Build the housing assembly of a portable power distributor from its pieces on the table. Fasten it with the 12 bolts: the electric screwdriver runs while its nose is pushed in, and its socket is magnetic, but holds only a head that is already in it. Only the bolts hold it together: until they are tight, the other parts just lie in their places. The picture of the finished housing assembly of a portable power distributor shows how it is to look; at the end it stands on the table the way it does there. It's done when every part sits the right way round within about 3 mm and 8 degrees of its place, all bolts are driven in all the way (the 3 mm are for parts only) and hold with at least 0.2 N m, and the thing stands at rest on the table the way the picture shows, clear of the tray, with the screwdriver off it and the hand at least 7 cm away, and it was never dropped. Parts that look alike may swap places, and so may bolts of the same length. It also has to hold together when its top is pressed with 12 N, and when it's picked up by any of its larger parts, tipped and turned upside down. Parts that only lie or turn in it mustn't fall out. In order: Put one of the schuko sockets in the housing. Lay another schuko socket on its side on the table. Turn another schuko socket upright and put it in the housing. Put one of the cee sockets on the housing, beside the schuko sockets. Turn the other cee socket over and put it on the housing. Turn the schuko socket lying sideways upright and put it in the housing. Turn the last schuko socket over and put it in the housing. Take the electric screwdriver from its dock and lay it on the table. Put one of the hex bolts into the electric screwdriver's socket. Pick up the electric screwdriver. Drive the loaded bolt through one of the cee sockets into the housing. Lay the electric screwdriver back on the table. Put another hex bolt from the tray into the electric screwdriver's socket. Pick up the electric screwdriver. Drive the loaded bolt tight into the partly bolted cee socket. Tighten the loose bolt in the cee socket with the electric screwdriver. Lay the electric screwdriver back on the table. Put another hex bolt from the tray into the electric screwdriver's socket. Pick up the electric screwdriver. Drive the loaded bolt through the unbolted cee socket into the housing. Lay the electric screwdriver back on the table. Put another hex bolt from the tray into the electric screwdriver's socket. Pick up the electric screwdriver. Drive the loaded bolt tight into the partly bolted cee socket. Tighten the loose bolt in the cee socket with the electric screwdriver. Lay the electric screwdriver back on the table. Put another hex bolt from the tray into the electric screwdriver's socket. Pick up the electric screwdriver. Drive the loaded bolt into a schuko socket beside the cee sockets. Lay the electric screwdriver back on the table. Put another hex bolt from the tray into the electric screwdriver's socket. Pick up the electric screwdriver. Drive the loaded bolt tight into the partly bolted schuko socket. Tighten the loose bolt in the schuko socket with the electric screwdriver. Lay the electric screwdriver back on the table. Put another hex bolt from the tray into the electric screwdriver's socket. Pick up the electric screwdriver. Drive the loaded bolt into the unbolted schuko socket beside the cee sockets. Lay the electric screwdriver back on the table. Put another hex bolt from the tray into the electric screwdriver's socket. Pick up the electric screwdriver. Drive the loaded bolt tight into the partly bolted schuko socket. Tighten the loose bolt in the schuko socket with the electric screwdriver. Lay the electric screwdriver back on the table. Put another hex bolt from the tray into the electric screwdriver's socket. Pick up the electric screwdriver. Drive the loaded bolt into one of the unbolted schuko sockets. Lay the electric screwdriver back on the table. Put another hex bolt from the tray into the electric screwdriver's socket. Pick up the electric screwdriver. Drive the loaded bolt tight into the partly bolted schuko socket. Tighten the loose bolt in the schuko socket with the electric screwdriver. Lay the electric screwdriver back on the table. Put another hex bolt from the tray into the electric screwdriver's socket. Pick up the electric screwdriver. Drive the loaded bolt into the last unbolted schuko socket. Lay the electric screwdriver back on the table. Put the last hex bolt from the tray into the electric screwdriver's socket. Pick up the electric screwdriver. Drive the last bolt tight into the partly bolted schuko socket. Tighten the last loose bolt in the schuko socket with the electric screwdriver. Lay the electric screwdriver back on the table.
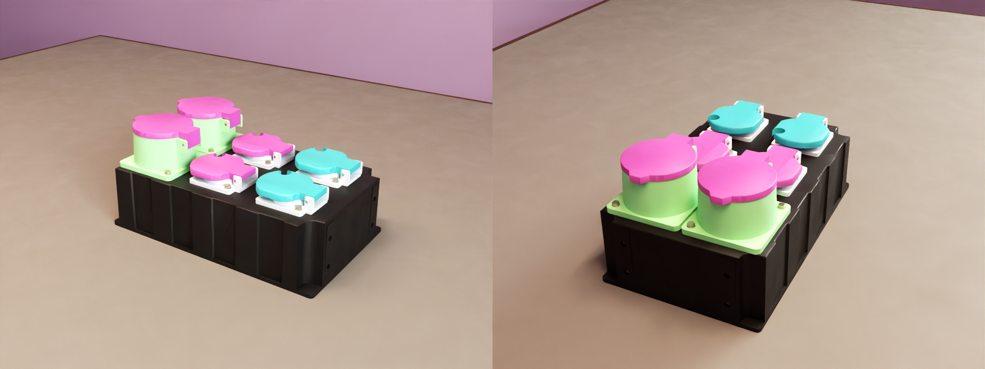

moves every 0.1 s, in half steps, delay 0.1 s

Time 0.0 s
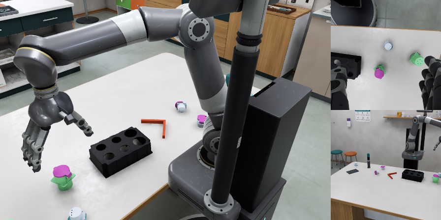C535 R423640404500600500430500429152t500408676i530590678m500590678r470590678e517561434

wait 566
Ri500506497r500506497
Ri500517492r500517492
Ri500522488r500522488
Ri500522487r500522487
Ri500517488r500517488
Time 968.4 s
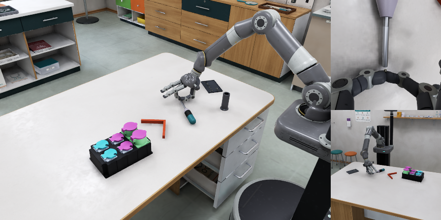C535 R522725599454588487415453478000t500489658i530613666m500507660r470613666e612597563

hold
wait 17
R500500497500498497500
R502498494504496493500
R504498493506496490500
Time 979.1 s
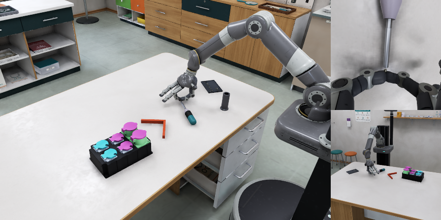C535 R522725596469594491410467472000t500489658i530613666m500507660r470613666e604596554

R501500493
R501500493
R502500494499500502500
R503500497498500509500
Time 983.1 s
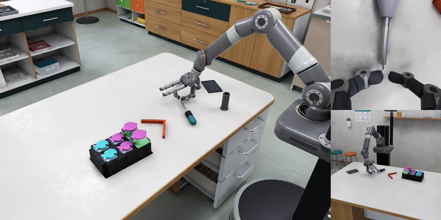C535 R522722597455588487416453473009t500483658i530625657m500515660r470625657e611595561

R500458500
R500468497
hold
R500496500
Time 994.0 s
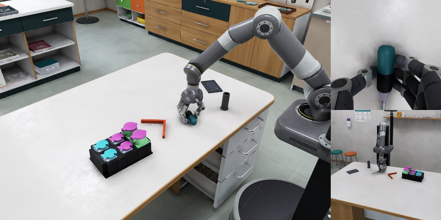C535 R534723555499600500404499472030t500472675i530525678m500524678r470524678e597585521

hold
hold
hold
hold
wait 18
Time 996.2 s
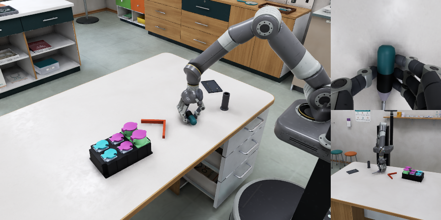C535 R534723555499600500404499472030t500472675i530525678m500524678r470524678e597585521

hold
hold
hold
hold
hold
Rm500486496
hold
hold
Ri500486495
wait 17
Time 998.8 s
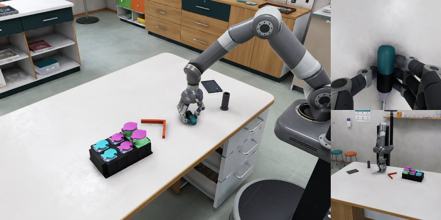C535 R534723555499600500404499472030t500472675i530525678m500524678r470524678e597585521

hold
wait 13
R500496500
R497488500
R493476499496502499500m500486495
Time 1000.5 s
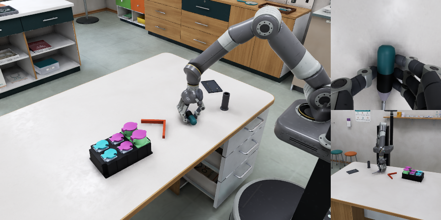C535 R534723555499600500404499472030t500472675i530524678m500524678r470524678e597585521

R482460493491508498500
R472444487487514497500
R458434478480518496500
R448430472471524497500
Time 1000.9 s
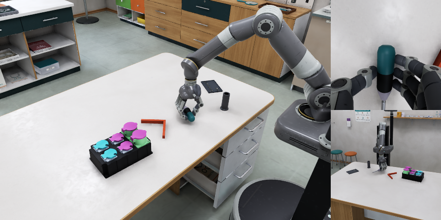C535 R531715553501600493402499478030t500472675i530524677m500524678r470524678e599584522

R439432467466528497500e484522523
R433432465463530498500
R433432468462530499500
R436430470462530502500
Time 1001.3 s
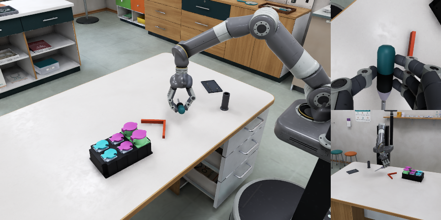C535 R518700546499595470400499498030t500472675i530524677m500524678r470524678e596588526

R440426468462532505500
R440426463462532508500
R440426463464530509500
R441428464464532512500
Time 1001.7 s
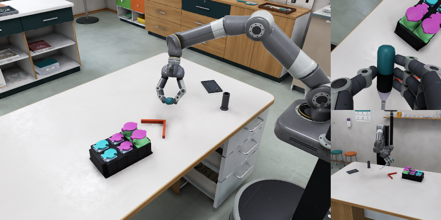C535 R504684538487583446402499521030t500472675i530524677m500524678r470524678e595592533

R440430463463532513500
R439432464464532515500
R439434464466532519500
R440438463466532521500
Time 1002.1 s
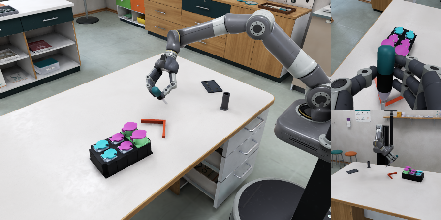C535 R490669529467565431410500543030t500472675i530524677m500524678r470524678e596591535

R437444460467534524500e512480489
R432456456467536527500
R430470452467538530500e514492514
R431482455467540533500e512508539
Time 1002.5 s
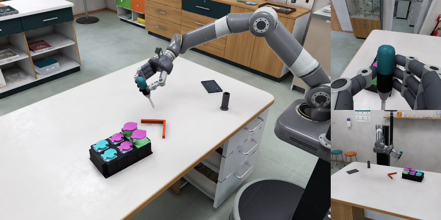C535 R473655519437535430425499567030t500472675i530524677m500524678r470524678e599588535

R432494459472538531500
R439506457477532528500
R453516463484524523500
R468520479488518514500
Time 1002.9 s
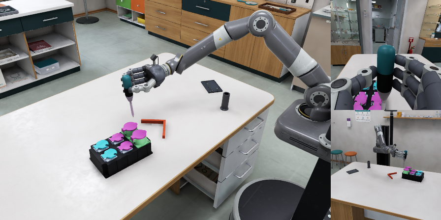C535 R459653511419509443442499582030t500472675i530524677m500524678r470524678e597592539

R485518490494512508500
R496514492
R500508497
hold
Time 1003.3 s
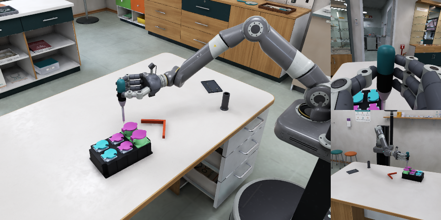C535 R455657508413500450450500587030t500472675i530524677m500524678r470524678e593597539

hold
hold
hold
hold
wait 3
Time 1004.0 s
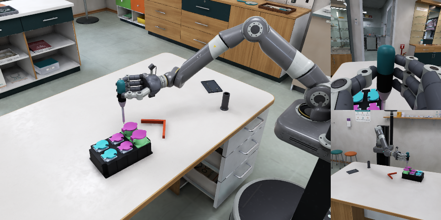C535 R455658508413500450450500587030t500472675i530524677m500524678r470524678e593598539

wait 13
Rr500484494
hold
hold
Rm500486496
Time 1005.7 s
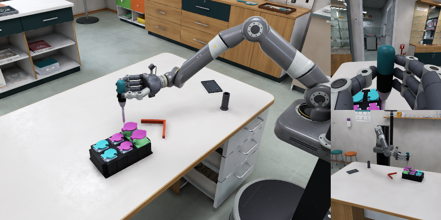C535 R455658508413500450450500587030t500472675i530524677m500524678r470524678e593598539

hold
hold
hold
hold
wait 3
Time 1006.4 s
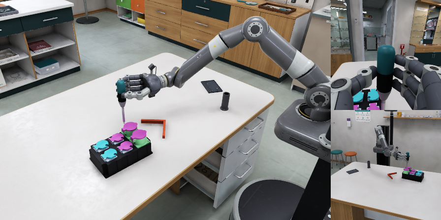C535 R455658508413500450450500587030t500472675i530524677m500524678r470524678e593598539

hold
hold
hold
hold
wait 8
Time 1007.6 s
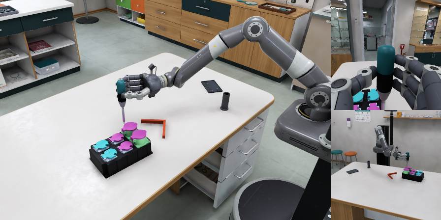C535 R455658508413500450450500587030t500472675i530524677m500524678r470524678e593598539

hold
hold
hold
hold
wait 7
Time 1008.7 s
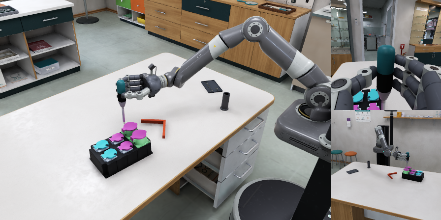C535 R455658508413500450450500587030t500472675i530524677m500524678r470524678e593598539

hold
hold
hold
hold
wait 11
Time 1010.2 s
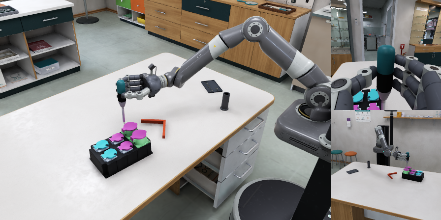C535 R455658508413500450450500587030t500472675i530524677m500524678r470524678e593598539

hold
hold
hold
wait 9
R497498497
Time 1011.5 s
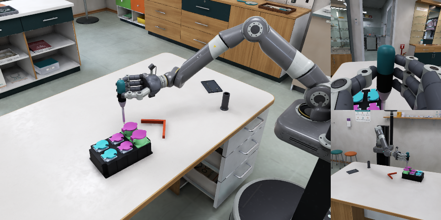C535 R455658508413500450450500587030t500472675i530524677m500524678r470524678e593598539

R493500496
R490506494
R490510494
R493520496
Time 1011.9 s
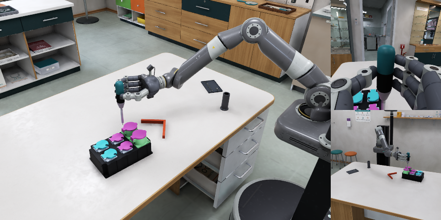C535 R452659507413500450450500587030t500472675i530524677m500524678r470524678e591600539

R498532499
R502536501
R502530501
R502520501
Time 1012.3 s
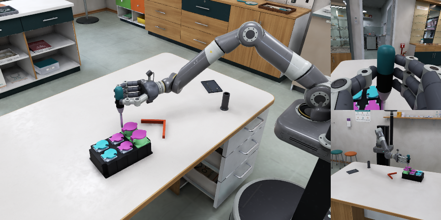C535 R452666507413500450450500587030t500472675i530524677m500524678r470524678e589603540

R501510498
R500504497
R501502496
R503500500
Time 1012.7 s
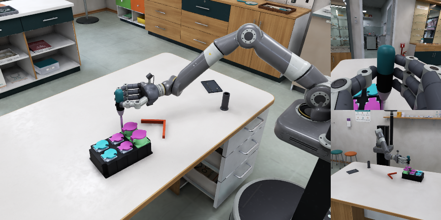C535 R452668507413500450450500587030t500472675i530524677m500524678r470524678e588605540

R505500504
R500498506
R496500502
R497500495
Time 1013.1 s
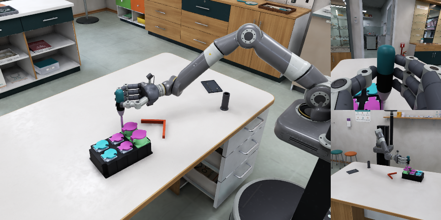C535 R452669507413500450450500587030t500472675i530524677m500524678r470524678e588606540

R502500491
R505500497
R506500505
R500500506
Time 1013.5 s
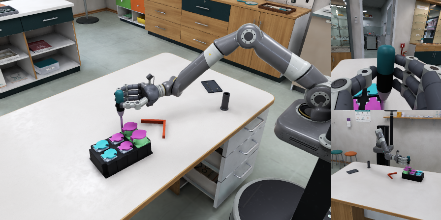C535 R452669506413500450450500587030t500472675i530524677m500524678r470524678e588605540

R495500503
R496500499
R501502496t500523492
R505498497
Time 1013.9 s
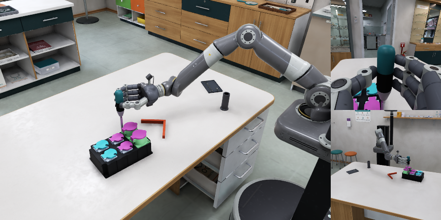C535 R452669507413500450450500587030t500472675i530524677m500524678r470524678e588606540

R506496502
hold
R500500500
R497500497
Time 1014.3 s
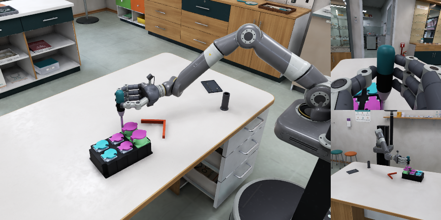C535 R452669507413500450450500587030t500471676i530524677m500524678r470524678e588606540

Rt500524491
hold
Rr500485495
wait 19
Ri500487496
hold
hold
hold
hold
hold
hold
hold
hold
hold
hold
hold
hold
hold
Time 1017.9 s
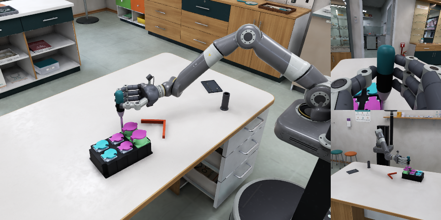C535 R452669507413500450450500587030t500471676i530524677m500524678r470524678e588606540

hold
hold
hold
hold
hold
hold
hold
hold
hold
hold
hold
hold
hold
hold
hold
hold
Rm500486495
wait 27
R499500502
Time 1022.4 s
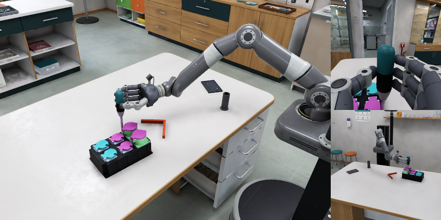C535 R452669507413500450450500587030t500471676i530524677m500524678r470524678e588606540

R500502500
R503502497
R501500498
R499498504
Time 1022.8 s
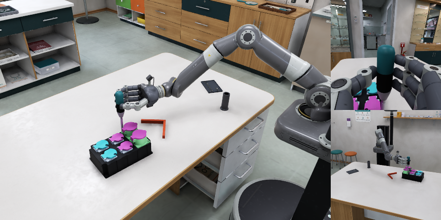C535 R452670506413500450450500587030t500471676i530524677m500524678r470524678e587606540

R496500505
R497500500
R501500496
R505500497
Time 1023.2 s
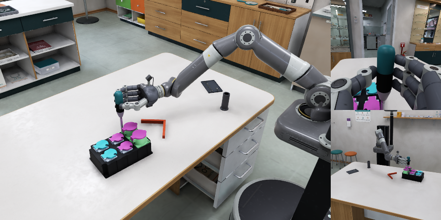C535 R452670507413500450450500587030t500471676i530524677m500524678r470524678e587607540

R507498501
R502498507
R496498505
R493498499
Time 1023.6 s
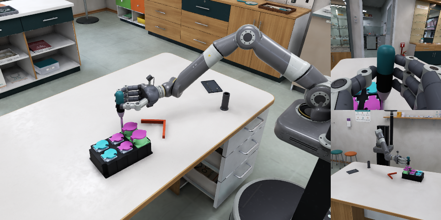C535 R452670507413500450450500587030t500471676i530524677m500524678r470523678e587607541

R497498495
R502498494r500486496
R507500498
R502500504
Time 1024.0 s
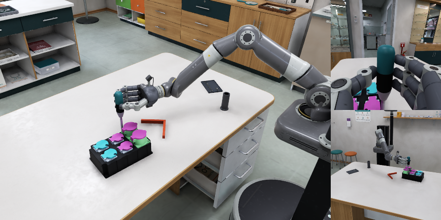C535 R452670506413500450450500587030t500471676i530524678m500524678r470524678e587607540

R498500506r500485495
R496500499
R498500496
R503500497
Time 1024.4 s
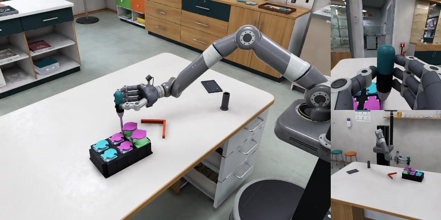C535 R451670507413500450450500587030t500471676i530524678m500524678r470523678e587607540

hold
R503500500
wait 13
Rm500487496
hold
hold
hold
hold
hold
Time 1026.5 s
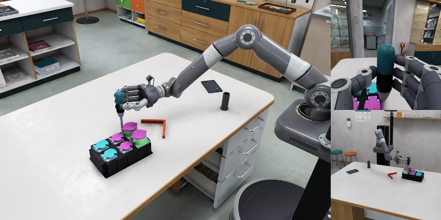C535 R452670507413500450450500587030t500471676i530524677m500524678r470524678e587607540

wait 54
Rt500525491
hold
Ri500486495
hold
hold
hold
R500502500
R502506501
R502512501
R502516501
R502518501
R500516500
